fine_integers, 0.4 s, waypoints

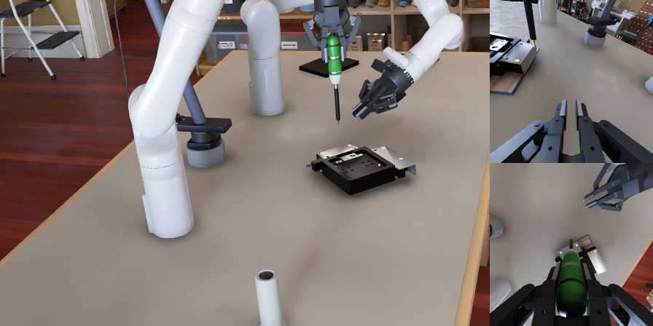R 340 66 274, 1 -2 -100, 95 30 0, 31. L 366 207 63, -65 -56 -51, -72 67 18, 13. Camera 810 -1582 851, -36 82 -44, 93 35 -12
33971,6641,27418,18506,25155,-194,3064,36585,20703,6338,9456,-18967,3025,1320

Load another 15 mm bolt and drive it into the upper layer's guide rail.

36032,-2342,26914,14643,27539,-212,36,36604,26732,7176,13426,-17310,835,1064
